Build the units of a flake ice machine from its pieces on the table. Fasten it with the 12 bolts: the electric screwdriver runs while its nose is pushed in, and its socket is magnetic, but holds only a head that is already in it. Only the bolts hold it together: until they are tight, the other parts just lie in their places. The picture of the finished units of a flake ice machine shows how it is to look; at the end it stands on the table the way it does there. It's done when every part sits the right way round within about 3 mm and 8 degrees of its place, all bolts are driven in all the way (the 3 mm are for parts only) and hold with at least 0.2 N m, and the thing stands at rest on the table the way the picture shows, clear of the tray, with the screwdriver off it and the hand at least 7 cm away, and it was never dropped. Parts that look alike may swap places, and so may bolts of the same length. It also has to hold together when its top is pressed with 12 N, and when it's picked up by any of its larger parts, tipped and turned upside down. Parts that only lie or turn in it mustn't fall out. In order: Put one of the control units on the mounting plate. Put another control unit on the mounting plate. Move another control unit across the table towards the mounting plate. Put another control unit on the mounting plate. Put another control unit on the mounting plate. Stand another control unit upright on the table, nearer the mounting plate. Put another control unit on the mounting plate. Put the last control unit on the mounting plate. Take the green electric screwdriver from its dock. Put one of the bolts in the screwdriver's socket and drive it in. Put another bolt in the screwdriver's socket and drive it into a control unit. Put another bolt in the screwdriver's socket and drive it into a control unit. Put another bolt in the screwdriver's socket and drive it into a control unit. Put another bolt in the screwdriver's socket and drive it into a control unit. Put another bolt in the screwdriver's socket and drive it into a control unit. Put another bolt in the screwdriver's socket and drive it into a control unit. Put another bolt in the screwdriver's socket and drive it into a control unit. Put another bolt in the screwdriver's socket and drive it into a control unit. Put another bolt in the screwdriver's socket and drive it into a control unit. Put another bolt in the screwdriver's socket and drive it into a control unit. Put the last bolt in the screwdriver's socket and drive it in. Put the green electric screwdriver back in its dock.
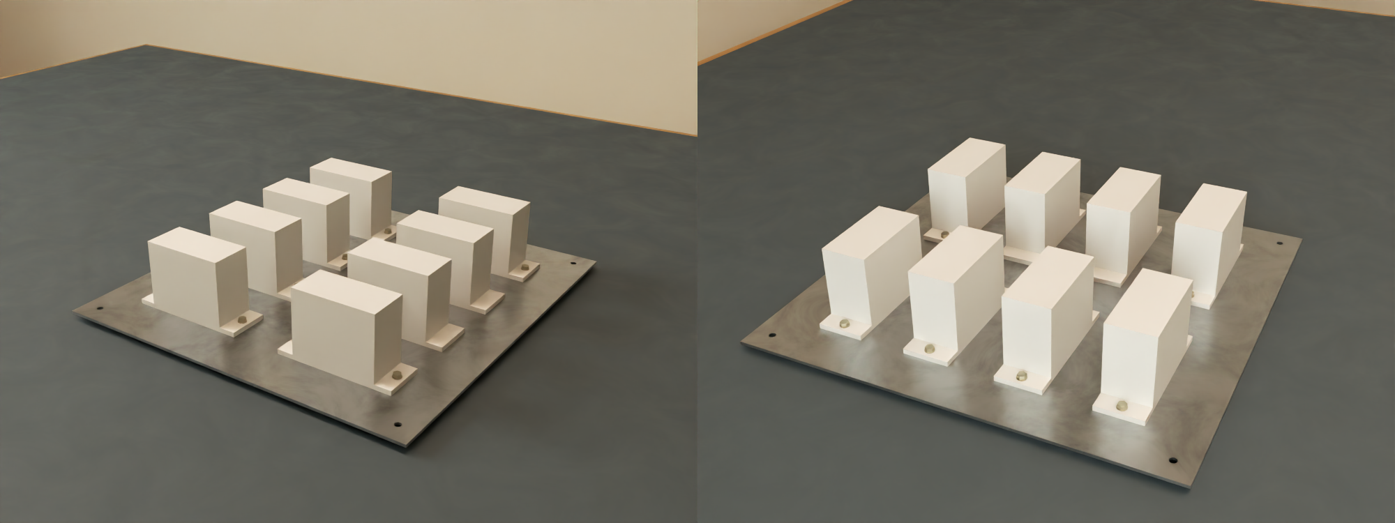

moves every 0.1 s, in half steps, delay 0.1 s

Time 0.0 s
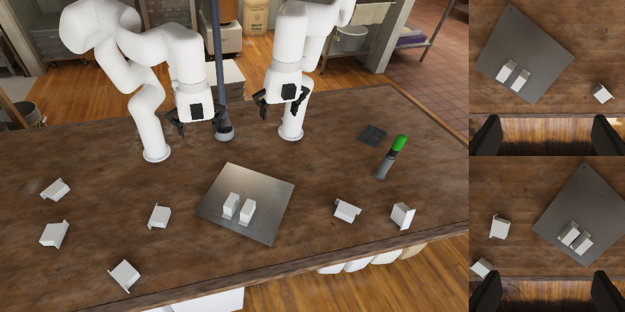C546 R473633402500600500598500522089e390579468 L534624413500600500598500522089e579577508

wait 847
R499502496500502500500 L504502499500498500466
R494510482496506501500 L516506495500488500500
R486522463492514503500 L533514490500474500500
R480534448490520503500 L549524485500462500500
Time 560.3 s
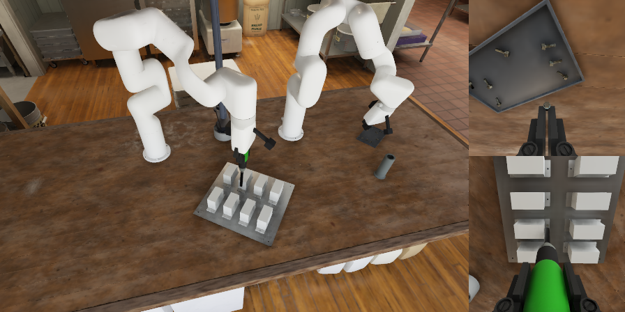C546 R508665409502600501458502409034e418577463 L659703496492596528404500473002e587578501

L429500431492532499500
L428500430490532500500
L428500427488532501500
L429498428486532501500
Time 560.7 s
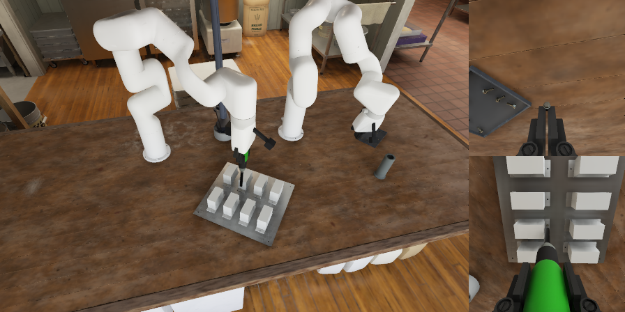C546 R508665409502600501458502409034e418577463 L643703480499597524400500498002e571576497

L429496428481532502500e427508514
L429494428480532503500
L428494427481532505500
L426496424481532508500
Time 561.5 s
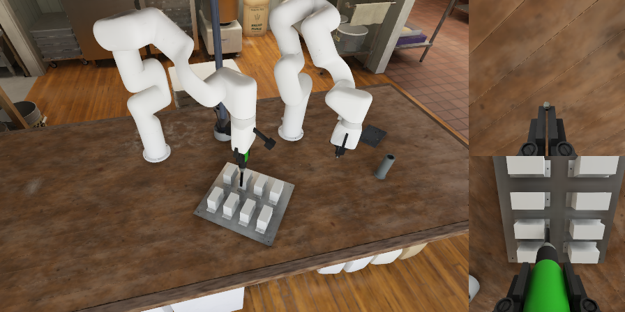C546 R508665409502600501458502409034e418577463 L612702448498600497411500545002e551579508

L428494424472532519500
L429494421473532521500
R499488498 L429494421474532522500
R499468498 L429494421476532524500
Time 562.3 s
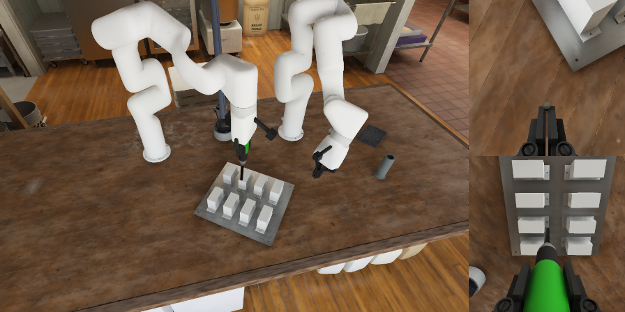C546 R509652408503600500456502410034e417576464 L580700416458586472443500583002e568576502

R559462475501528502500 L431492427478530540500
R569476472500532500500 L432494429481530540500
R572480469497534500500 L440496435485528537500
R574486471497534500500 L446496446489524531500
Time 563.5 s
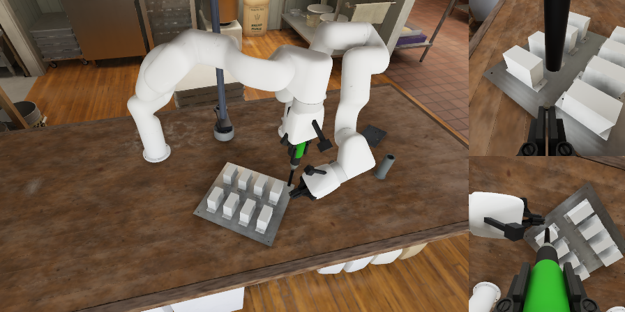C546 R549642391502600497410500457034e454596440 L555698392415550481478500598002e588586470

R506520498
hold
hold
hold
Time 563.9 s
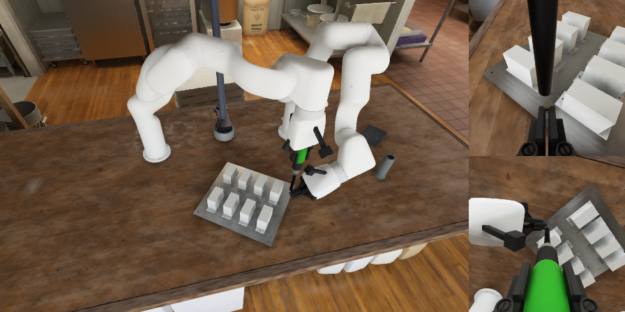C546 R551646390502600497409500458034e455597439 L555698392415550481478500598002e588586470

hold
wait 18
R500498500500502500500
R500494500500506500500
R500492500500512500500
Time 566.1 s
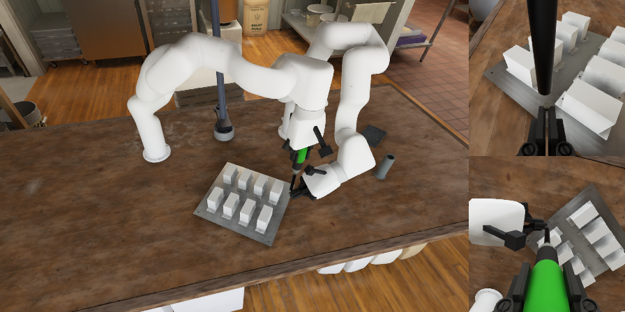C546 R551645390502600497409501459034e455597439 L555698392415550481478500598002e588586470

R501492502500518500500
R501498502500522500500
R501502502500526500500
R501500502500526500500
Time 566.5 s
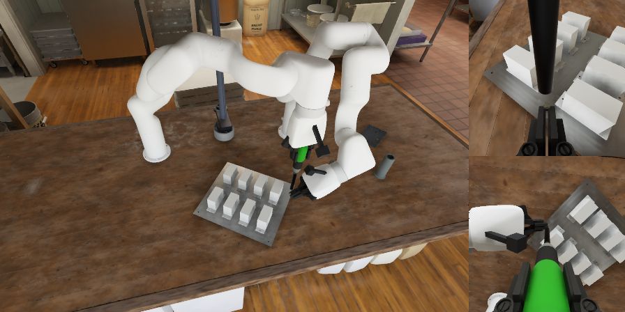C546 R551644390502600496404501472034e455597439 L555698392415550481478500598002e588586470

R500500503500522500500
R498500501498518501500
R500500500500514500500
R501500502500510500500
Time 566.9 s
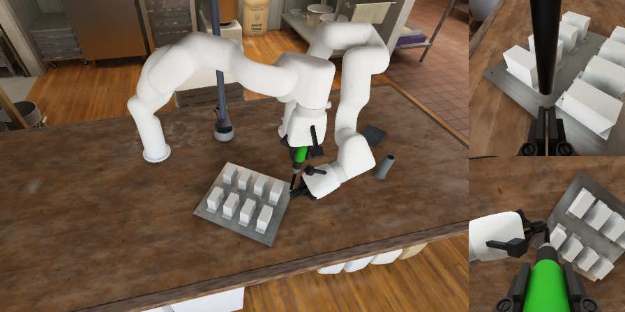C546 R551645391501600496401500488034e456598440 L555698392415550481478500598002e588586470

hold
hold
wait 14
R500504500500502500500
R499510498
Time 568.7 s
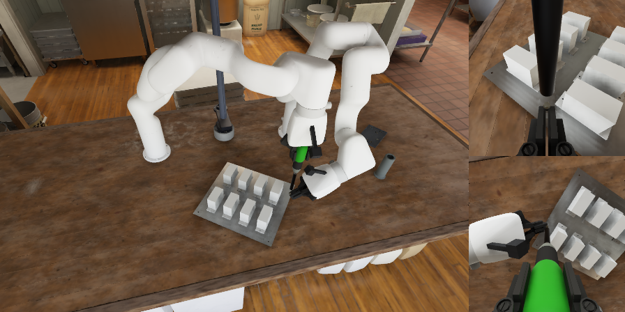C546 R551645391501600496400500491034e456598440 L555698392415550481478500598002e588586470

R499518498500502500500
R500518500
R503516500
R500512500
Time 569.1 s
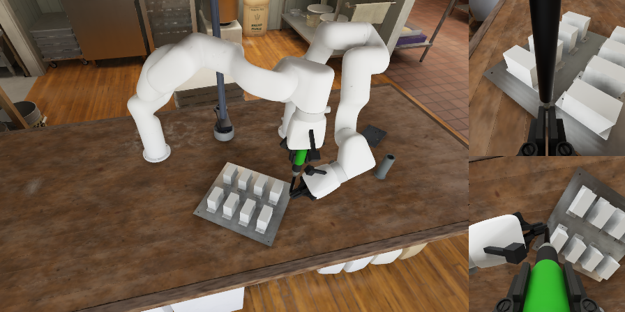C546 R551649391501600496400500493034e456597440 L555698392415550481478500598002e588586470

R500508500
R500506500
R500504500
R500502497
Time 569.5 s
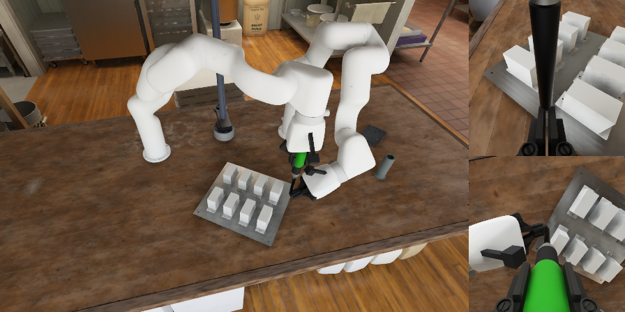C546 R551651391501600496400500493034e455597440 L555698392415550481478500598002e588586470

R502500499
R504500502
R501496504 L500500500
R496496505
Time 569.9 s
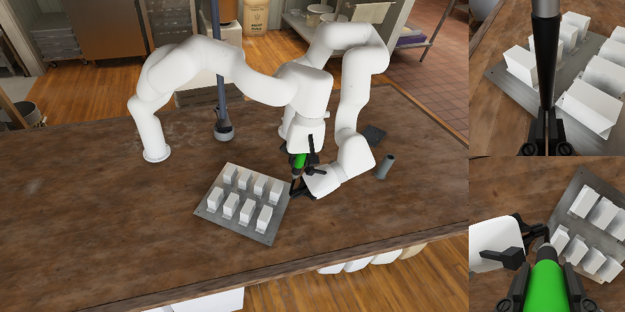C546 R551652391500600496400500493034e456597440 L555698392415550481478500598002e588586470

R496498501
R498498497502498499500
R500500497500490500500
R500498500500482500500
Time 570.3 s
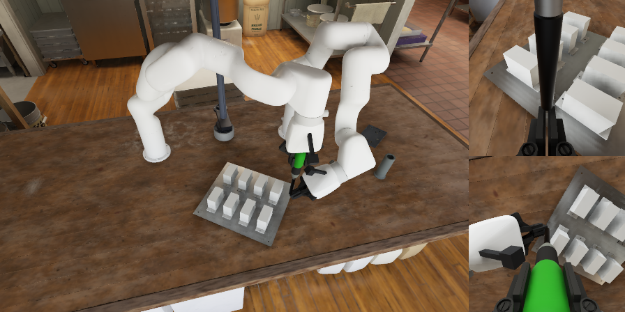C546 R551652391501600496400501492034e454596441 L555697392415550481478500598002e588586470

R501500502500500500500
R500500500500524500500
R500500500500522500500
R500500500500508500500
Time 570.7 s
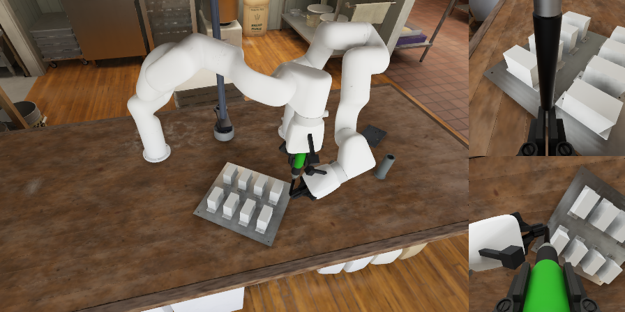C546 R551652391501600496400501494034e455596441 L555698392416550481478500598002e588586470

hold
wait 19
L500500500500500500514
L500500500500500500503
hold
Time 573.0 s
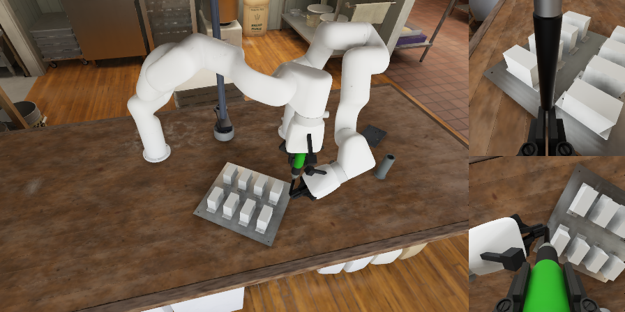C546 R551652391501600496400501497034e455596441 L555698392416550481478500598002e588586470

L516498505
R500494500 L540498512503496500500
R500480500 L562498525516482498500
R498464501500498500500 L570500542530470497500
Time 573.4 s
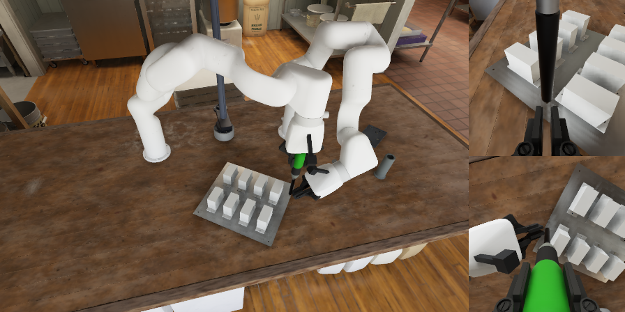C546 R551652391501600496400501497034e455596441 L559697393416550480477499597008e589586471

R493458511500490500500 L570500552539458498500
R486466521500480500500 L569502560547450499500
R484478528500472500500 L561500559548450500500
R481490528500470500500 L557500557545450503500
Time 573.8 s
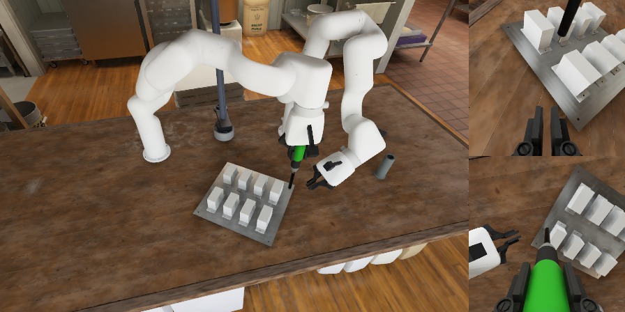C546 R549645393501600496401501489034e453595442 L574697404424558472449473582008e585581481

R482498529501470502500 L556504556541450504500
R482496529500468500500 L553504555541450504500
R480496530500468500500 L552502551538452506500
R480498530500468500500 L548502546535454509500
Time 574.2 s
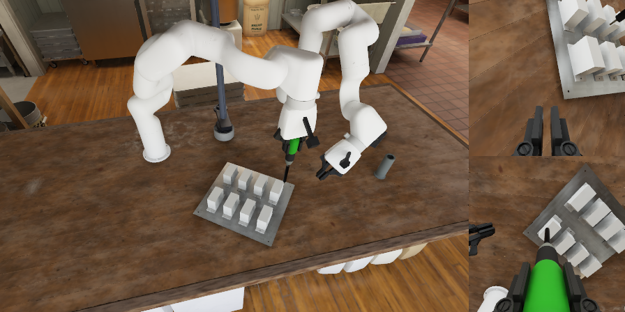C546 R545644399502600496406500466034e447589445 L586698416434567465425450544008e580578491

R480500530500468500500 L548502546533454507500
R480498530500468500500 L544500544531454504500
R480498533500468500500 L546498546529454505500
R480498533500468500500 L546500546527456509500
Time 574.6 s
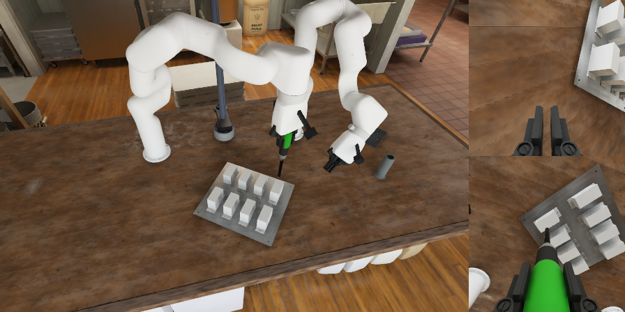C546 R541644406503600496417500444034e440585449 L597698426444573460420440502008e576576498

R480498533501468502500 L547500544526454510500
R482498532501470502500 L546500546526454510500
R480498530500470500500 L550500548525452509500
R480498530500468500500 L548500549525450509500
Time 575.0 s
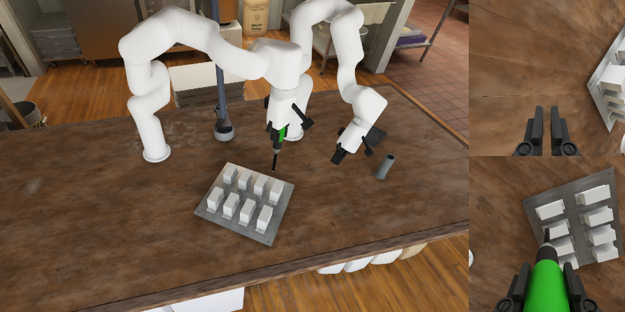C546 R537644413503600498433500426034e435581453 L607698437453577457431438463008e572576503

R479506532500468500500 L549500550526448510500
R480518530500468500500 L550500548524448512500
R487542523500476500500 L552502548523446513500
R495564514500488500500 L555502551523444513500
